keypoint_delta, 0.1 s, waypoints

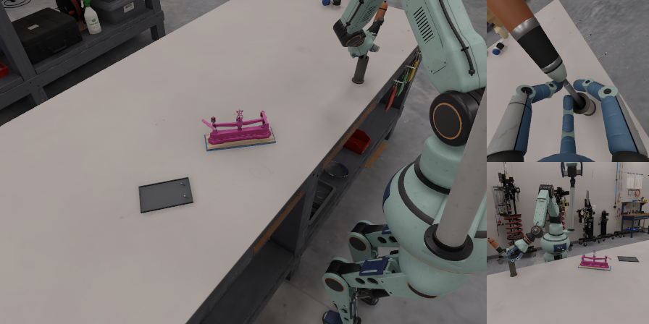R 456 700 1250, 51 58 63, 12 68 -72, 21, tips 0 -18 147, 16 9 147, -16 10 147. Base. Camera 836, 0 73 69, 100 1 0

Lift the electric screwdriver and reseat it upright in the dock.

R501498502499508494498501500t500500500i500500500m500499499 B500500500
